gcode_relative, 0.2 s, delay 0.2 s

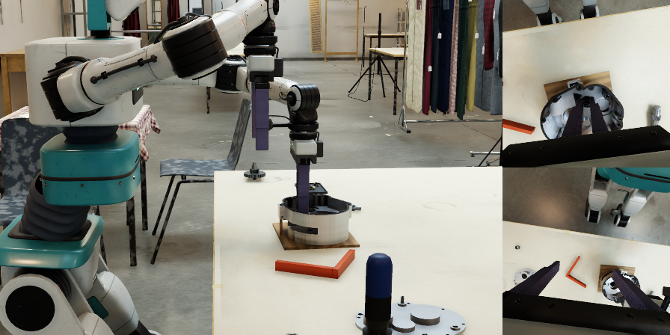R 401 -158 268, 0 0 -100, 0 100 0, 128. L 513 50 65, 0 0 -100, 0 100 0, 16. Base. Camera 318 -1601 519, 4 98 -21, 100 -5 -1

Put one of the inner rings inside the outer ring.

T2 G91 G1 X0.5 Y0.0 Z-0.3 A0.0 B0.0 C0.0 S13.1
